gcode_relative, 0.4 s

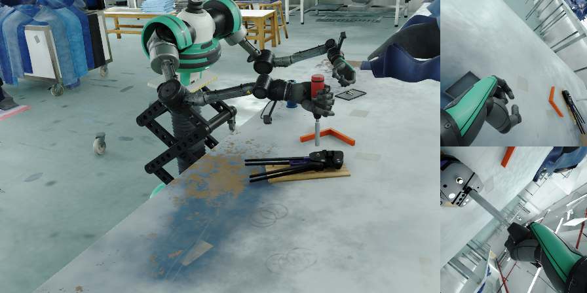R 786 -380 208, 92 -38 -10, 36 91 -18, 0, tips 37 65 102, 19 34 73, 6 33 73, -9 28 70, -21 27 69. L 618 214 84, -3 -95 -30, -89 -12 45, 5, tips 18 -32 107, 18 -62 108, 7 -44 74, -10 -40 66, -21 -39 60. Base. Camera 1189 -1605 720, -49 75 -43, 86 51 -9

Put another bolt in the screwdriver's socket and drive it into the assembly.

T1 G91 G1 X-0.3 Y-0.4 Z10.7
T1 M100 (little) 1.2 0.2 -0.9
M100 (base) -0.3 0.0 0.0
